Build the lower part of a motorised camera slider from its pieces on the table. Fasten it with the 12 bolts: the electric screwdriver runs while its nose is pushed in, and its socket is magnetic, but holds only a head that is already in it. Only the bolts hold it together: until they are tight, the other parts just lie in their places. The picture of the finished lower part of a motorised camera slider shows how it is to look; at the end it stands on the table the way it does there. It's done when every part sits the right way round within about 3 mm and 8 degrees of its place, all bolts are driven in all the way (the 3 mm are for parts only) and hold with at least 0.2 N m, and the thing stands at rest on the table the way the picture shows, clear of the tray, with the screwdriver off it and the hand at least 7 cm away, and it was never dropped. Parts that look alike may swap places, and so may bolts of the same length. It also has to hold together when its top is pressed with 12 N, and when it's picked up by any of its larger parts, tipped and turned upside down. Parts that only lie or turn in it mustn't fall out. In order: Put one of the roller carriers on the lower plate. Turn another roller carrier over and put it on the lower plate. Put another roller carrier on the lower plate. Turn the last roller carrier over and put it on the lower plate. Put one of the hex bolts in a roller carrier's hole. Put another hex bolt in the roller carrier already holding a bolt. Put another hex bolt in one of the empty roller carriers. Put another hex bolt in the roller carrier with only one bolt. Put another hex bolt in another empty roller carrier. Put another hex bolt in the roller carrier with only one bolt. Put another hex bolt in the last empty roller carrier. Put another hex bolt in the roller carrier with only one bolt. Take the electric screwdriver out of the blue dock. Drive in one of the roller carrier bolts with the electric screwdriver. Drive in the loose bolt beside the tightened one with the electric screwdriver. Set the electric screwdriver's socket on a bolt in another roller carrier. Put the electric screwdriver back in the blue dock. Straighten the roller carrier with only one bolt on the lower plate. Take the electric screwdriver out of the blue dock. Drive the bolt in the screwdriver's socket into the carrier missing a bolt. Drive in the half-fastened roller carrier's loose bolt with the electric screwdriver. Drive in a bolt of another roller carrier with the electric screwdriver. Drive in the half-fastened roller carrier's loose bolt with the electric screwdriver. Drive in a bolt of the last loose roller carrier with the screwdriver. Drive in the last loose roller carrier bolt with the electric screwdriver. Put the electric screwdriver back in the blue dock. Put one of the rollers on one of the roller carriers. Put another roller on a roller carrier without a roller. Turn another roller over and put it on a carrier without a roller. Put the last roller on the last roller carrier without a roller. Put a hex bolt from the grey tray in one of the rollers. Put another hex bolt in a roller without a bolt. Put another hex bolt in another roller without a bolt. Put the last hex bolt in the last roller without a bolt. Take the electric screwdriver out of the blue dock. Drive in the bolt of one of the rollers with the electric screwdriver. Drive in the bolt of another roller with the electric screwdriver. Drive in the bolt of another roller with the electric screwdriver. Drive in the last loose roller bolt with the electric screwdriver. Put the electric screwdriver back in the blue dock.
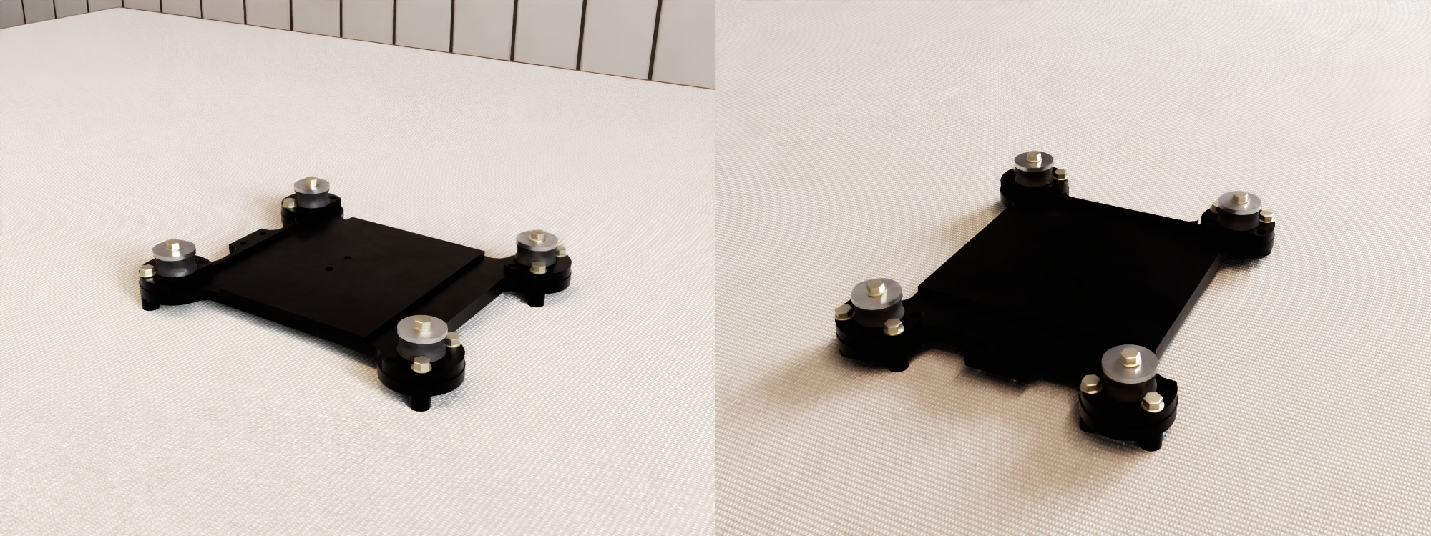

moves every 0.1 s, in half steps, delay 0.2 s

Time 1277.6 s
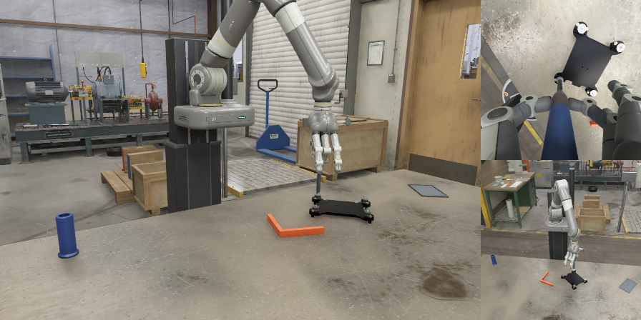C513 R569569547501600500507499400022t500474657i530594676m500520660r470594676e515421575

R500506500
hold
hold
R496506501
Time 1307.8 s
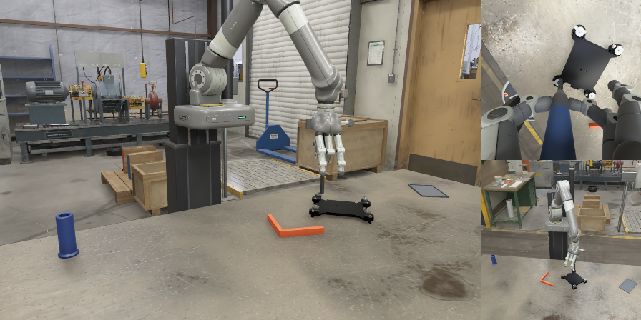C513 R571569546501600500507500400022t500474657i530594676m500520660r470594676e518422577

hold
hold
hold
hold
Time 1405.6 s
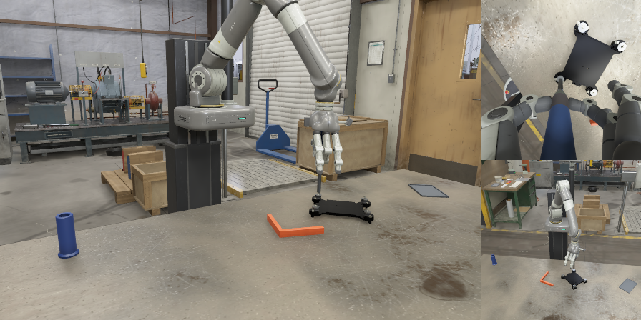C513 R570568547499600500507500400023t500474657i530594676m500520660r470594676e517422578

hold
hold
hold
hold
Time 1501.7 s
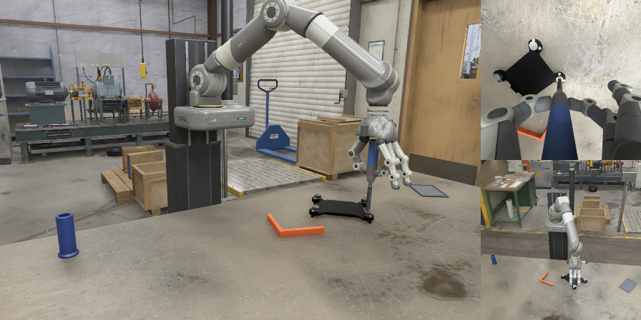C513 R599569507500600499558500418023t500474658i530594676m500520660r470594676e532447558

hold
hold
hold
hold
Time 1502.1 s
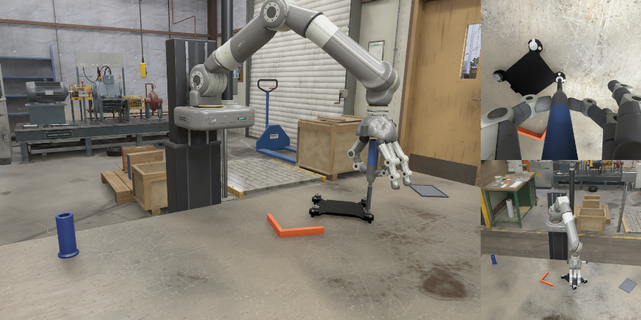C513 R599569507500600499558500418023t500474658i530594676m500520660r470594676e532447558

hold
hold
hold
hold
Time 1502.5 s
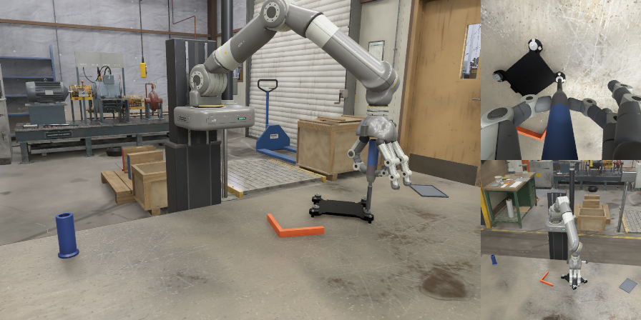C513 R599569507500600499558500418023t500474658i530594676m500520660r470594676e532447558

hold
hold
hold
hold
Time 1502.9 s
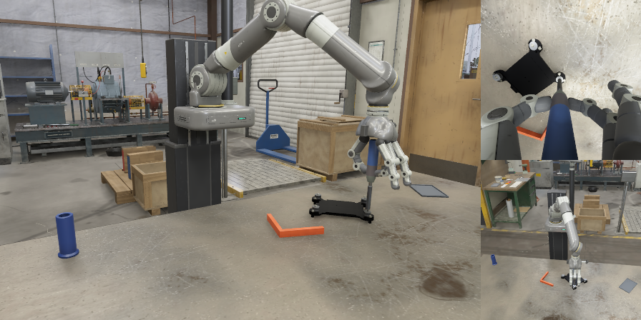C513 R599569507500600499558500418023t500474658i530594676m500520660r470594676e532447558

hold
hold
hold
hold
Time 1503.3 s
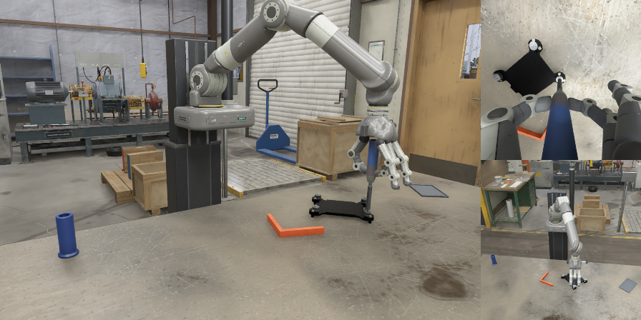C513 R599569507500600499558500418023t500474658i530594676m500520660r470594676e532447558

hold
hold
hold
hold
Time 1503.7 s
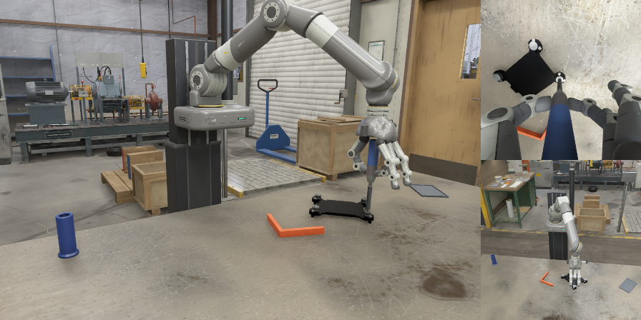C513 R599569507500600499558500418023t500474658i530594676m500520660r470594676e532447558

hold
hold
hold
hold
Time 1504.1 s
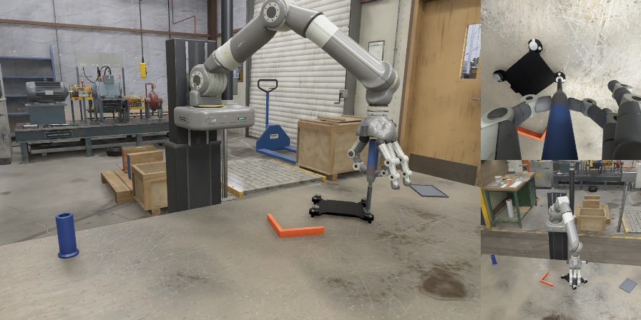C513 R599569507500600499558500418023t500474658i530594676m500520660r470594676e532447558

hold
hold
hold
hold
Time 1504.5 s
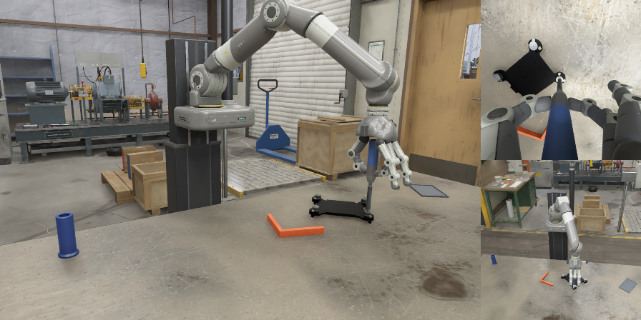C513 R599569507500600499558500418023t500474658i530594676m500520660r470594676e532447558

hold
hold
hold
hold
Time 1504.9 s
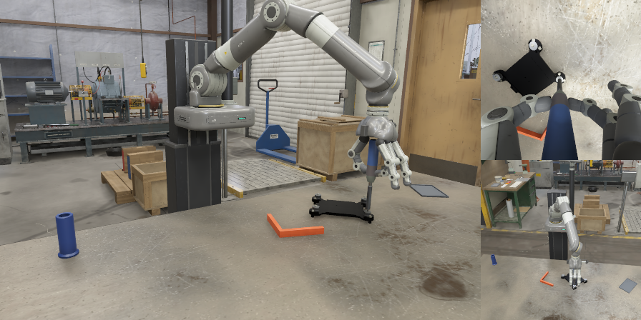C513 R599569507500600499558500418023t500474658i530594676m500520660r470594676e532447558

hold
R498498501
R498504501
R498508501
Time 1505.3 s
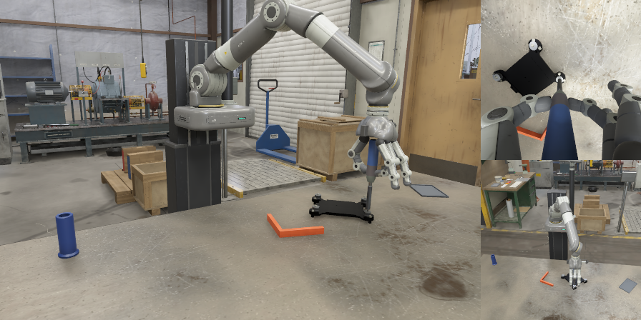C513 R599569507500600499558500418023t500474658i530594676m500520660r470594676e532447558

R498510501
R498510501
hold
R498508501
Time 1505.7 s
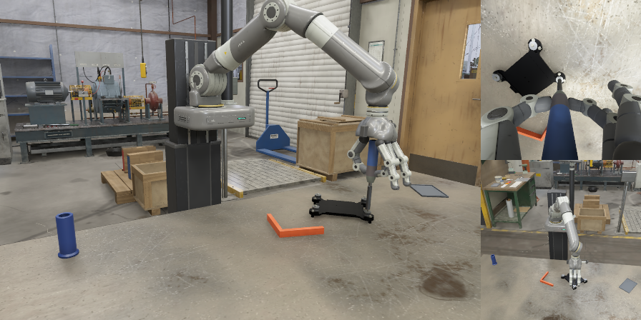C513 R599569507500600499558499418022t500474657i530594676m500520660r470594676e532447557

R500510500
hold
hold
R498508501
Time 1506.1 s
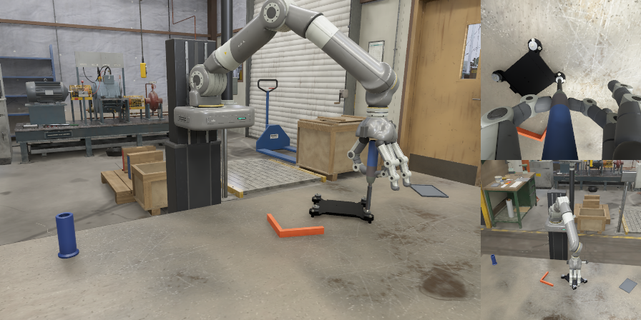C513 R599570507500600499558499418022t500474657i530594676m500520660r470594676e532448557

hold
R498510501t500515493
hold
hold
